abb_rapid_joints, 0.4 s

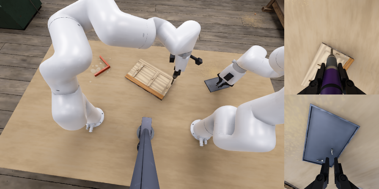R joints 78 -9 -104 146 -6 43 25, 370 -461 53, -14 15 -98, -71 -70 0, 11. L joints 67 16 -10 105 5 56 -35, 349 -142 184, 0 -6 -100, -100 0 0, 29. Camera -100 7 785, 41 5 -91, 12 -99 0
T_ROB_R: MoveAbsJ [77.6,-8.7,-103.8,146.2,-6.3,43.1,24.6], vmax, fine, tool0;
T_ROB_R: g_MoveTo 11.1;
T_ROB_L: MoveAbsJ [66.6,16.2,-9.6,104.7,5.4,56.5,-35.3], vmax, fine, tool0;
T_ROB_L: g_MoveTo 29.2;

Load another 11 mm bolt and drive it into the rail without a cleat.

T_ROB_L: MoveAbsJ [66.0,13.1,-9.5,109.4,6.6,52.4,-36.9], vmax, fine, tool0;
T_ROB_L: g_MoveTo 0.0;
